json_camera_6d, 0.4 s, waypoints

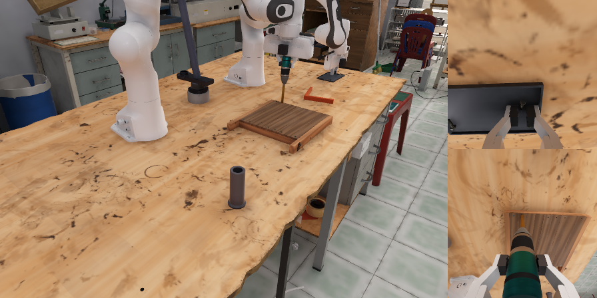R 249 -341 1312, 0 87 50, 81 30 -51, 35. L 611 -428 1830, 1 87 50, 69 -36 63, 10. Camera 560, 0 -87 -50
{"right": {"position": [0.249, -0.341, 1.312], "rotation": [0.590, -0.401, 0.700, 0.807, 0.297, -0.510], "gripper": 0.035}, "left": {"position": [0.611, -0.428, 1.830], "rotation": [-0.728, -0.336, 0.597, 0.686, -0.364, 0.630], "gripper": 0.010}}

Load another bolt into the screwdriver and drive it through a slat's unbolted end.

{"right": {"position": [0.248, -0.337, 1.314], "rotation": [0.593, -0.400, 0.699, 0.805, 0.295, -0.514], "gripper": 0.000}, "left": {"position": [0.611, -0.428, 1.830], "rotation": [-0.728, -0.336, 0.597, 0.686, -0.364, 0.630], "gripper": 0.007}}
